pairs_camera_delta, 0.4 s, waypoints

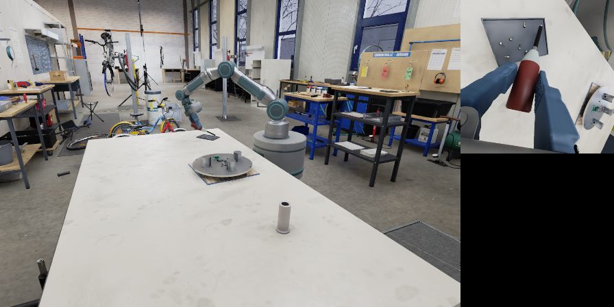R -219 -190 1839, 46 88 10, 47 -14 -87, 37. Base. Camera 530, 1 -94 -33

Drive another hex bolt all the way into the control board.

position x=+5 y=-1 z=-15 rotation rx=-1.3 ry=-1.9 rz=+0.9 grip=-9 | base forward=+0 left=+0 turn_left=+0.0
